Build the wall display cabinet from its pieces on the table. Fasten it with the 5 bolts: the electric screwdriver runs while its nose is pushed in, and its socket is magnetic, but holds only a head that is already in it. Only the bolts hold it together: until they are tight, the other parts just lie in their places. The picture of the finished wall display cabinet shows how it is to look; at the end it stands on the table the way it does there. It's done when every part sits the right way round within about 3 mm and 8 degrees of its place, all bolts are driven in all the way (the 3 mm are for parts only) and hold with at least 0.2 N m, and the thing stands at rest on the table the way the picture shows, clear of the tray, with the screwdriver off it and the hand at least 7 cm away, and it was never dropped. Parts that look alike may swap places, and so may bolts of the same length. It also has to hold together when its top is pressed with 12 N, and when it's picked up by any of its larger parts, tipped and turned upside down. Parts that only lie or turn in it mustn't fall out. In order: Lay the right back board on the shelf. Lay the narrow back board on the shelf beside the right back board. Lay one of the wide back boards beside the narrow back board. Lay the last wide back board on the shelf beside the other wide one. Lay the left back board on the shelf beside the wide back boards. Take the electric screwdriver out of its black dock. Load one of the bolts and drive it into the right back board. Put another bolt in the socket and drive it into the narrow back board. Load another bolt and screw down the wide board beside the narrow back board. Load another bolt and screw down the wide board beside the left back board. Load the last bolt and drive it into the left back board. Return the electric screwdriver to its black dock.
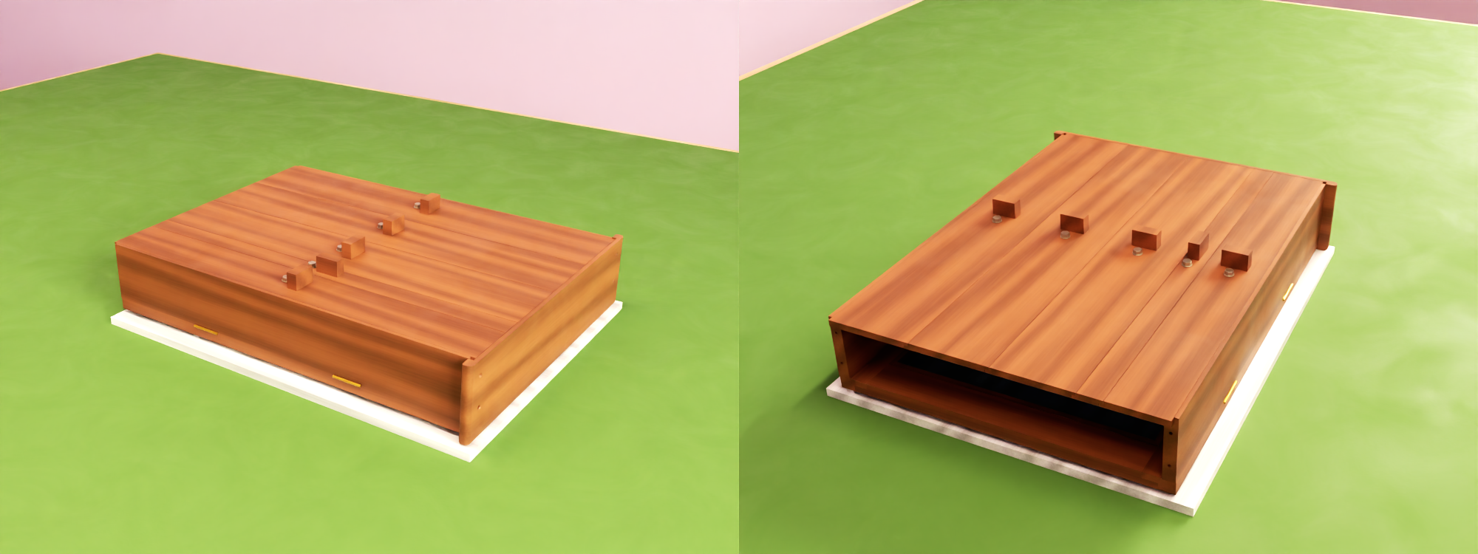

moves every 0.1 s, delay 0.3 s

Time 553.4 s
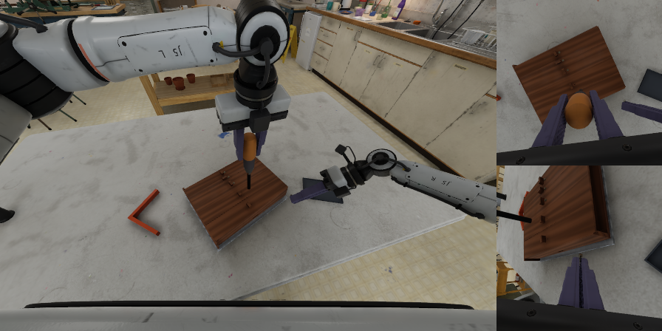C550 R536628317423563495560575527002e624563260 L500580325495599515594499534037e431521301 E500550

R486491488525488517500 L515493485
R486491489526489516500 L513493487
R486492490525490515500 L513494488
R489493491522493513500 L511495490
R492494492517495511500 L508496493
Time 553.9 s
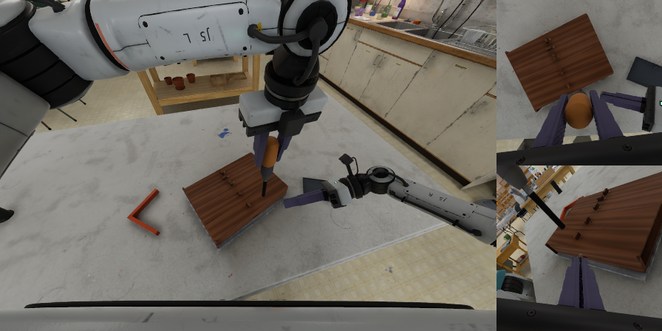C550 R528623311408538495522564573002e624570254 L510574315495599515594499534037e440517301 E500550

R495496494512497508500 L505497495
R496498497507498504500 L503498497
hold
R500500500501500500500
hold
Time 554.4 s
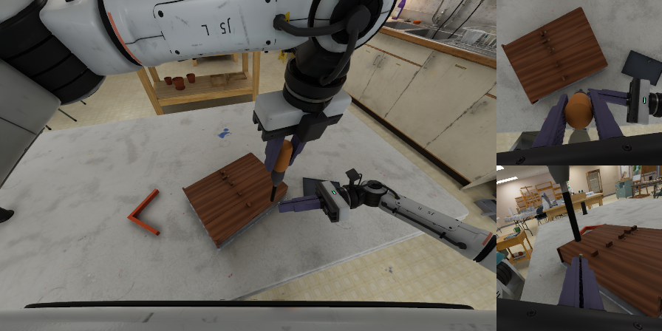C550 R523619307402518494501536593002e621578250 L515572310495599515594500534037e446515300 E500550

hold
hold
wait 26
L503500499
L507501498
L509502498
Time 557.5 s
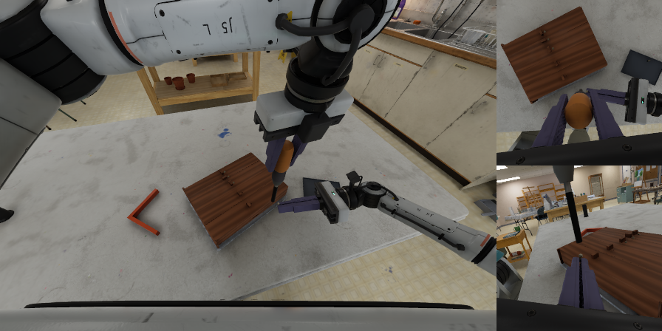C550 R522619306402517493500533594002e621578250 L516572310495599515594499534037e446515300 E500550

L509503499
L507504499
L505504499
L502503500
L501503500
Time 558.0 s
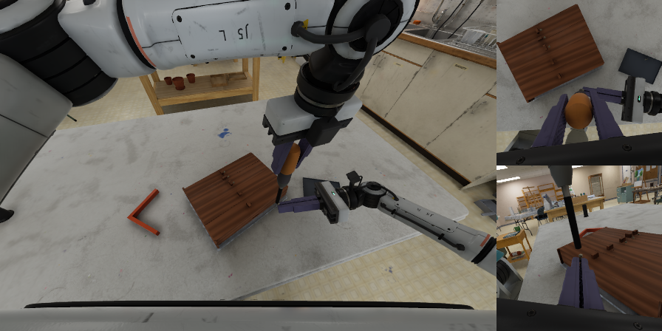C550 R522619306402517493500533594002e621578250 L519574310495599515594500534037e449516300 E500550

L500503500
L500503499
hold
R500499500 L500501500
hold
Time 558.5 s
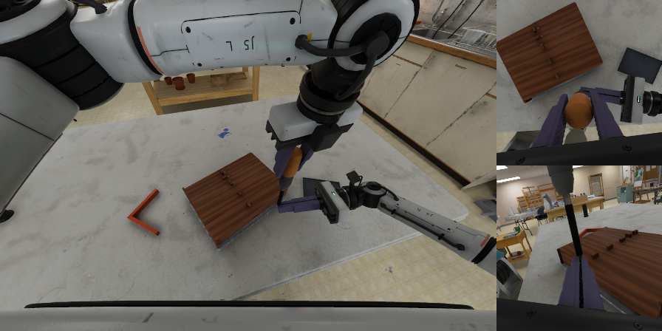C550 R522619306402517493500533594002e621578250 L520576310495599515594499534037e450517300 E500550

L500500501
L500500501
R500499500500500501500 L499500502
hold
L500500502
R500499500504500500500
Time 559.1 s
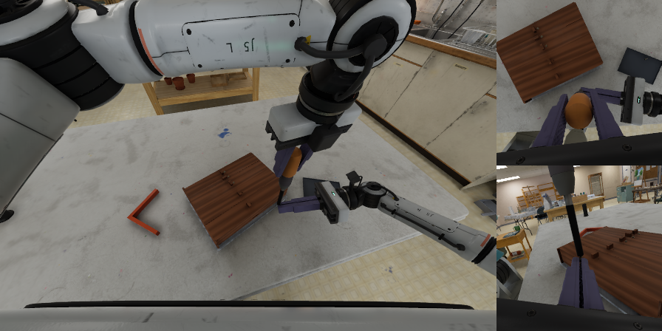C550 R522619306402518494500534594002e621578250 L521576310495599515594499534037e450517300 E500550

R500499501510500500500 L500500500
R500499502515499501500
R500499502517499501500
R499499502517500501500
R500499502515500501500
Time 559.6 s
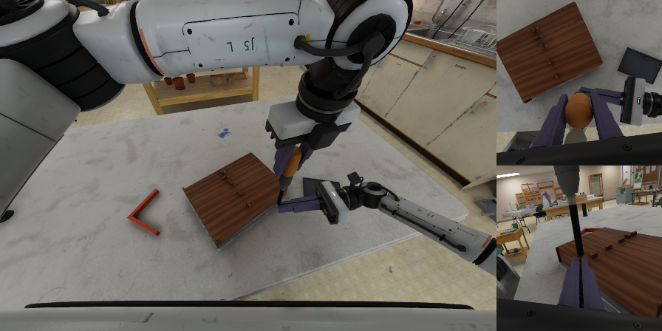C550 R522620307402518495500527596002e621578249 L520576310495599514594500534037e450517300 E500550

R500499502510500501500 L499500500501486500500
L498500499501467500500
L498500498500453500500e513490495
L498500497500447500500e512484493
L498499497500444500500
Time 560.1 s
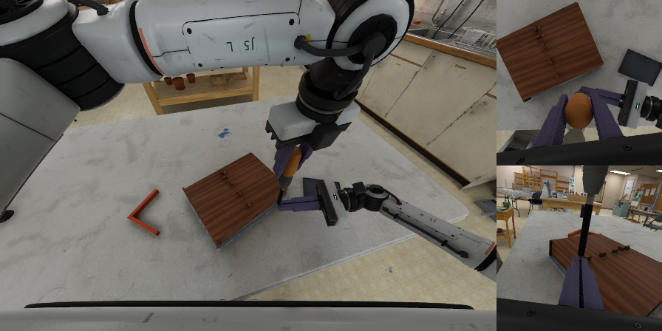C550 R522620308402518500499500600002e621580247 L520576310494599514591499542037e451517300 E500550

L499499497501443500500
L500499497501444500500
L501499496501448500500
L501499498501478499500
L500499501501518499500
